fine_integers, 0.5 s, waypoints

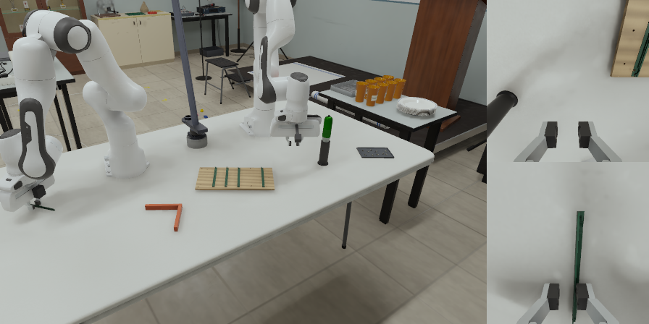R 143 -728 19, 0 -1 -100, -64 77 0, 18. L 438 232 126, 0 -1 -100, -55 -83 0, 22. Camera 1429 -676 786, -73 48 -49, 55 83 0
14326,-72830,1901,10700,-29513,86,1759,43814,23247,12608,30030,-9088,78,2160

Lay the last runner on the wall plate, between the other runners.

14941,-73714,2301,10875,-29485,143,1759,43748,23209,12576,30025,-9015,40,2160
